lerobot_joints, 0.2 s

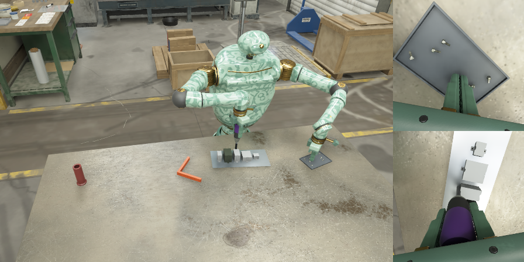R joints 109 40 -91 126 -120 109 -56, 409 -136 158, 0 0 -100, 96 29 0, 37. L joints 95 49 -100 97 108 -88 121, 524 264 15, 0 0 -100, 71 -70 0, 2. Torso joints 226. Base. Camera 1588 -602 1090, -79 17 -59, 20 98 1
{"right_j1.pos": 108.6, "right_j2.pos": 40.1, "right_j3.pos": -91.4, "right_j4.pos": 125.8, "right_j5.pos": -120.3, "right_j6.pos": 108.6, "right_j7.pos": -55.7, "right_grip.pos": 33, "left_j1.pos": 94.7, "left_j2.pos": 48.9, "left_j3.pos": -100.3, "left_j4.pos": 97.4, "left_j5.pos": 108.1, "left_j6.pos": -88.4, "left_j7.pos": 121.1, "left_grip.pos": 1, "t1.pos": 226.1, "forward.pos": 0.0, "left.pos": 0.0, "turn_left.pos": 0.0}

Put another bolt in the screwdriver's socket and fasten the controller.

{"right_j1.pos": 108.2, "right_j2.pos": 40.2, "right_j3.pos": -91.5, "right_j4.pos": 125.8, "right_j5.pos": -120.5, "right_j6.pos": 108.1, "right_j7.pos": -55.5, "right_grip.pos": 19, "left_j1.pos": 94.6, "left_j2.pos": 48.8, "left_j3.pos": -100.4, "left_j4.pos": 97.2, "left_j5.pos": 108.0, "left_j6.pos": -88.3, "left_j7.pos": 121.1, "left_grip.pos": 0, "t1.pos": 225.8, "forward.pos": 0.0, "left.pos": 0.1, "turn_left.pos": 0.0}
